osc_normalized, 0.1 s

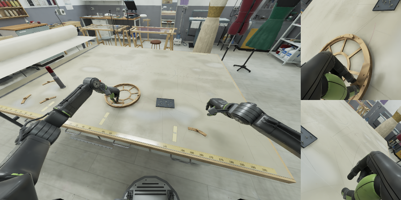R 470 -338 902, 21 -1 -98, 98 -5 21, 10, tips 15 29 124, 15 64 125, 7 44 74, -10 40 66, -21 39 59. L 615 247 843, -4 3 -100, -80 59 5, 0, tips 15 -35 125, 16 -53 126, 6 -45 66, -10 -42 59, -22 -41 54. Base. Head 0 45. Camera 104 0 1364, 70 0 -71, 0 -100 0

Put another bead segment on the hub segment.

[0.000, 0.000, 0.000, 0.000, 0.000, 0.000, 0.81, 0.000, 0.000, 0.000, 0.000, 0.000, 0.000, 0.000, 0.000, 0.000, 0.000, 0.000, 0.000, 0.000, 0.000, 0.000, 0.023, 0.046, -0.061, -0.002, 0.003, -0.008, 1.00, 0.000, 0.000, 0.000, 0.000, 0.000, 0.000, 0.000, 0.000, 0.000, 0.000, 0.000, 0.000, 0.000, 0.000, 0.000, 0.000, 0.000, 0.000, 0.000, 0.000]
